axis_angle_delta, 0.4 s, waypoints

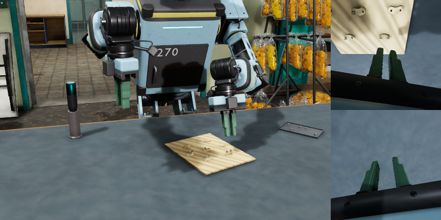R 681 -320 238, 1 0 -100, 96 27 1, 26. L 595 36 81, 33 2 -94, -1 100 2, 12. Base. Camera 1548 -421 513, -92 23 -32, 24 97 0

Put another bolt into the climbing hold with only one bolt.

right position: 0.0 -0.1 0.0
left position: 0.0 -0.1 0.0
base: 1.4 2.5 0.0
